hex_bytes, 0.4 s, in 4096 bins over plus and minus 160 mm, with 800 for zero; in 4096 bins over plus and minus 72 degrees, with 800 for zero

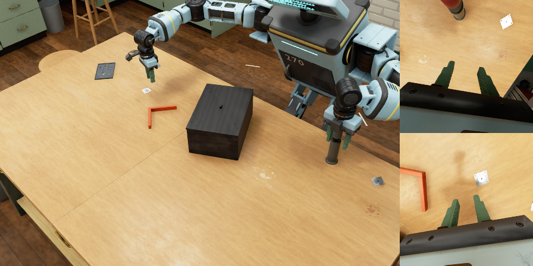R -300 1110 1647, 0 100 0, -49 0 87, 31. L 410 991 1031, 0 100 0, 71 0 -70, 50. Base. Camera 1210, -4 67 74, 100 6 0

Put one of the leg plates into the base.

8B8A49A2F7F87F5755B708008008008008008008B9800800800
